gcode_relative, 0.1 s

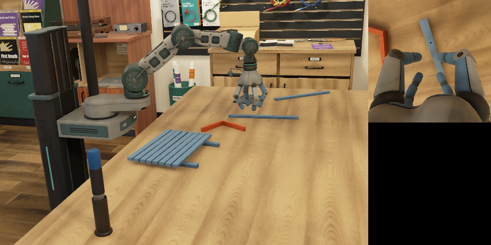R 691 206 827, 2 -1 -100, 88 48 1, 58, tips 0 -38 158, 38 0 157, 0 39 158, -39 0 158. Base. Camera 994 -1666 1400, -30 90 -32, 95 30 -5

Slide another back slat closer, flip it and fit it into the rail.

G91 G1 X0.7 Y-0.4 Z-2.3 A0.0 B0.2 C1.4 S58.4
